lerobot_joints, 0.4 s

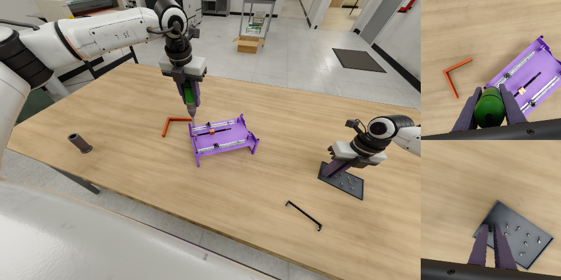R joints 77 45 -92 70 85 -76 18, 548 -333 15, 0 0 -100, 14 -99 0, 13. L joints 99 43 -91 89 -92 87 -135, 564 238 218, 21 0 -98, -1 -100 0, 37. Torso joints 337. Base. Head 18 50. Camera 143 24 542, 61 20 -76, 32 -95 0
{"right_j1.pos": 76.7, "right_j2.pos": 44.5, "right_j3.pos": -91.9, "right_j4.pos": 69.9, "right_j5.pos": 85.0, "right_j6.pos": -76.3, "right_j7.pos": 18.3, "right_grip.pos": 10, "left_j1.pos": 98.9, "left_j2.pos": 43.1, "left_j3.pos": -90.6, "left_j4.pos": 88.8, "left_j5.pos": -92.4, "left_j6.pos": 86.9, "left_j7.pos": -134.5, "left_grip.pos": 29, "t1.pos": 337.3, "forward.pos": 0.0, "left.pos": 0.0, "turn_left.pos": 0.0, "pan.pos": 18.4, "tilt.pos": 49.7}

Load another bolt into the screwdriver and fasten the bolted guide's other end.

{"right_j1.pos": 77.6, "right_j2.pos": 44.6, "right_j3.pos": -91.4, "right_j4.pos": 69.9, "right_j5.pos": 85.3, "right_j6.pos": -77.6, "right_j7.pos": 20.6, "right_grip.pos": 16, "left_j1.pos": 98.9, "left_j2.pos": 42.7, "left_j3.pos": -90.7, "left_j4.pos": 88.0, "left_j5.pos": -92.2, "left_j6.pos": 87.1, "left_j7.pos": -134.9, "left_grip.pos": 0, "t1.pos": 337.2, "forward.pos": 0.0, "left.pos": 0.0, "turn_left.pos": 0.0, "pan.pos": 18.4, "tilt.pos": 49.7}
